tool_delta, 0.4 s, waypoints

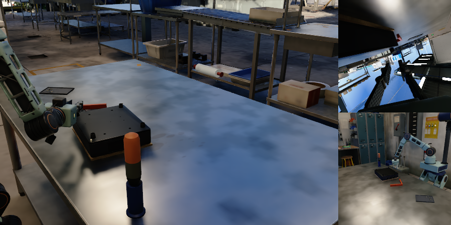R -341 410 1069, 3 15 99, -100 -8 4, 28. Base. Camera 532, 0 38 92, 100 1 0

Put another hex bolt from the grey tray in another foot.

R498500496500500500499
